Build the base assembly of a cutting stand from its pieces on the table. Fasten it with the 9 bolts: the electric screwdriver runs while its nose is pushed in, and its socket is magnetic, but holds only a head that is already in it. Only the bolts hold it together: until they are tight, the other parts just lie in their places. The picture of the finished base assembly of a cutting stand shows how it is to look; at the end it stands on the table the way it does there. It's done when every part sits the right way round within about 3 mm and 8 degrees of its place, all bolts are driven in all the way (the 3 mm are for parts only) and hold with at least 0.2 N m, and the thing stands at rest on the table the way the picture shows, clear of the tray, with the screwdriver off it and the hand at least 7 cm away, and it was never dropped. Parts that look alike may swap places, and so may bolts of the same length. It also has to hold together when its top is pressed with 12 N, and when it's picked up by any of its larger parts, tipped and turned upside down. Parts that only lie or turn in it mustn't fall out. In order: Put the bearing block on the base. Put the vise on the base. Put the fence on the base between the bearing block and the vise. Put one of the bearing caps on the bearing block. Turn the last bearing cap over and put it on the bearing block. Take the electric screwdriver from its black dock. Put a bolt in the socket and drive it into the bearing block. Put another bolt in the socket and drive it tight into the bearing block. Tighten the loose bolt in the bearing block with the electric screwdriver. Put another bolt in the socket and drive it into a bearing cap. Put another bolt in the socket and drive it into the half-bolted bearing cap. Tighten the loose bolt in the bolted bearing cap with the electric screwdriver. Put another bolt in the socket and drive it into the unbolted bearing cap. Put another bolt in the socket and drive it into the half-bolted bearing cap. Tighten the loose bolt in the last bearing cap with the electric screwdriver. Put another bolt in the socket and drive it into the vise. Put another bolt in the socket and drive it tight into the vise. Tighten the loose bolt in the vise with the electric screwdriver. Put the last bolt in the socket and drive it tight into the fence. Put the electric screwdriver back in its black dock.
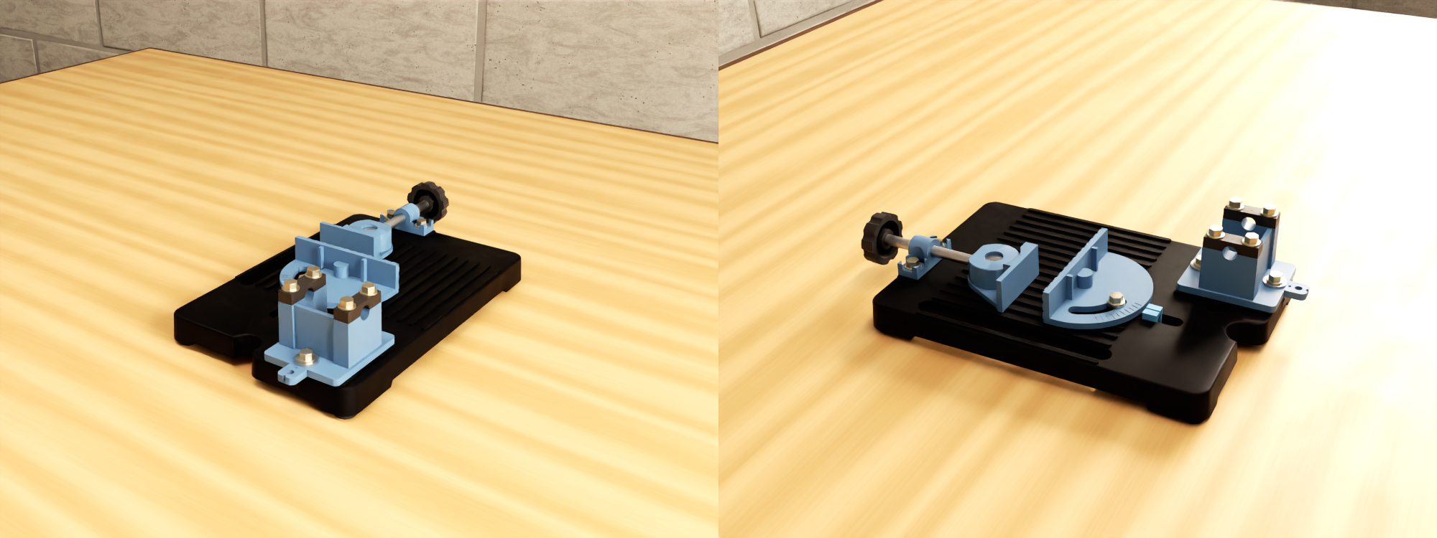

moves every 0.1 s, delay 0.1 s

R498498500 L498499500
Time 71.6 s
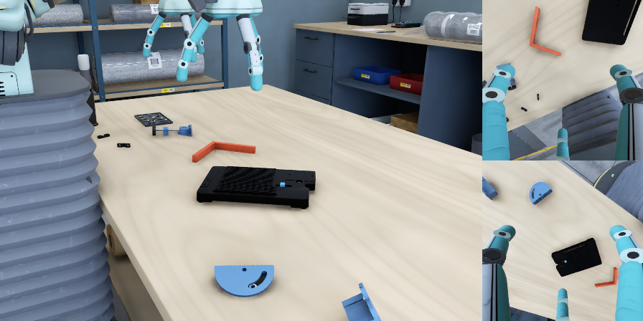C521 R501537442500600500454499589142t500418647i571541647m429541647e445459403 L467542543499600500546501411142t500582647i571459647m429459647e421490595

hold
hold
hold
R499499501
hold
hold
hold
hold
R498498500
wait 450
B500499500
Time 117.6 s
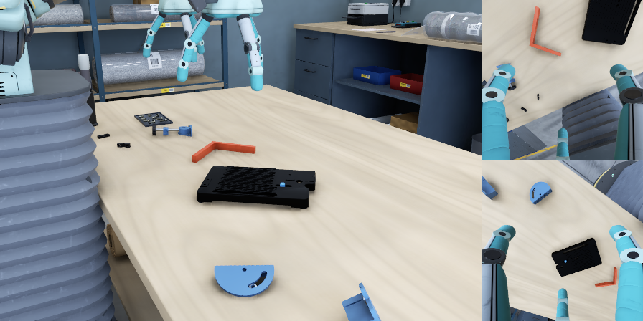C521 R501537442500600500454499589142t500418647i571541647m429541647e446459403 L467542543499600500546501411142t500582647i571459647m429459647e421490595

B500493500
B500483500
B499473500
B499464500
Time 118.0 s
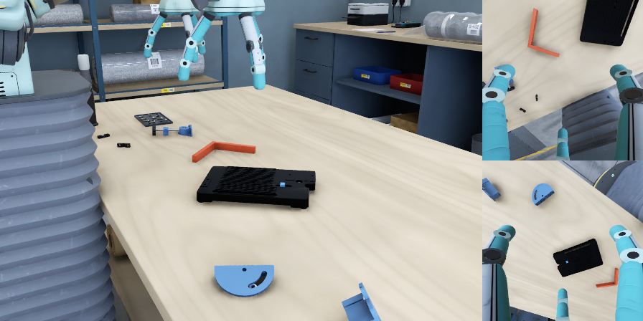C521 R503536439500600500454500589142t500418647i571541647m429541647e447459400 L469542540500600500546500411142t500582647i571459647m429459647e423490592

B499456500
B499449500
B499445500
B499442500
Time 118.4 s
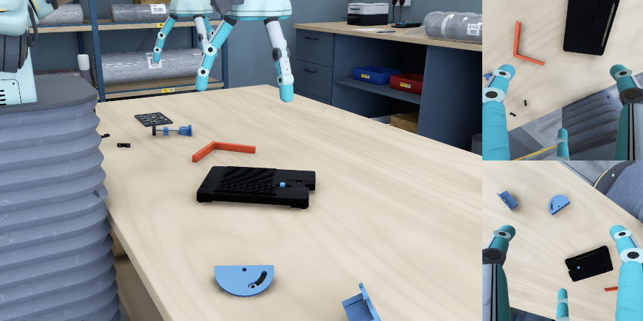C521 R512537420500600500454500589142t500418647i571541647m429541647e455459383 L478542521499600500546501411142t500582647i571459647m429459647e431490576

L499499501 B499440500
B499441500
B499443499
B499447499
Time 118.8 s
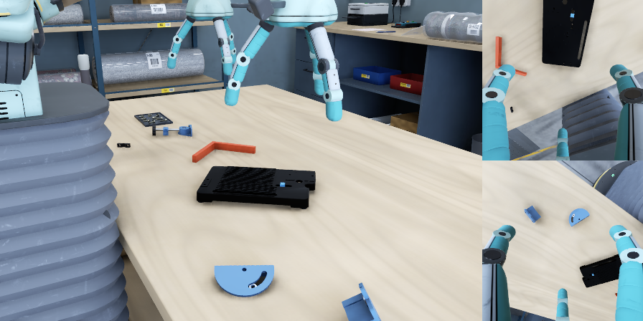C521 R524537397500600501454499589142t500418647i571541647m429541647e466459360 L490542498499600500546501411142t500582647i571459647m429459647e442490553

B499452500
B499459500
B499467500
B499477500
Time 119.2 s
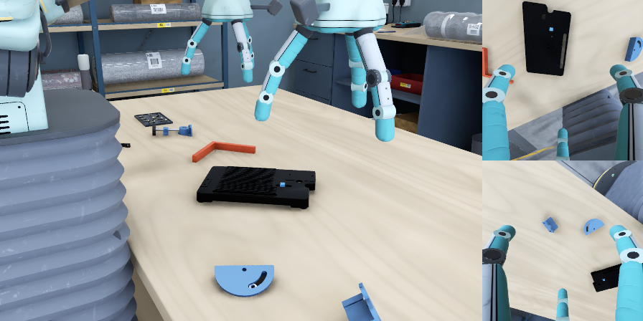C521 R533537379500600501455499589142t500418647i571541647m429541647e476459342 L499542480499600501546501411142t500582647i571459647m429459647e451490534

B500487500
hold
hold
hold
